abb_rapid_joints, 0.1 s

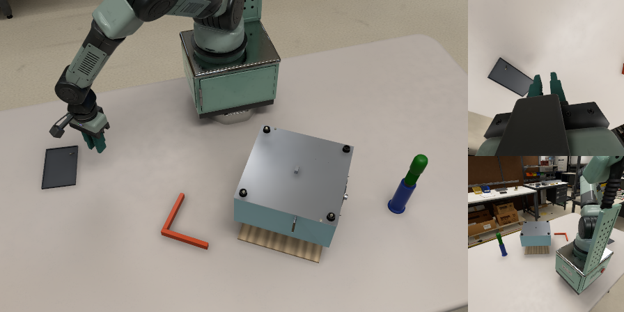R joints 37 49 -39 115 55 36 110, 175 -429 123, 1 0 -100, 69 73 1, 20. Camera 1046 -285 1085, -60 17 -78, 27 96 0
MoveAbsJ [36.6,49.5,-38.8,114.7,55.1,36.1,110.0], vmax, fine, tool0;
g_MoveTo 19.8;

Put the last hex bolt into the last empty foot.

MoveAbsJ [42.6,55.2,-40.5,108.9,58.1,39.1,116.8], vmax, fine, tool0;
